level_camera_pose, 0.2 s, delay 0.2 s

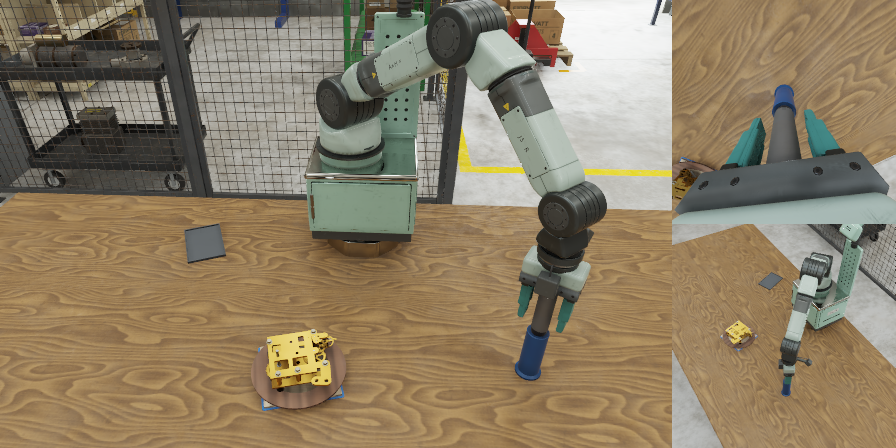R 343 657 651, 0 100 0, 81 0 -59, 56. Camera 806, -2 57 82, 100 3 0
R586664413500600500581500441056

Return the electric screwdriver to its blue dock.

R586661413500600500581500442056
